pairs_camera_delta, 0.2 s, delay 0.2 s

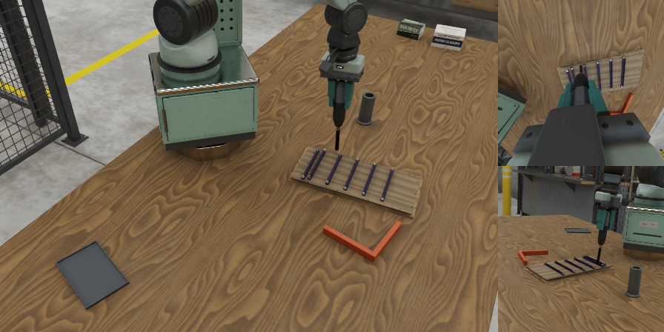R 232 -164 1170, 7 78 62, 91 21 -36, 30. Camera 809, 1 -76 -65

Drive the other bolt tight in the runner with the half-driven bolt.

position x=+1 y=+1 z=-1 rotation rx=+0.0 ry=-0.1 rz=+0.1 grip=-30
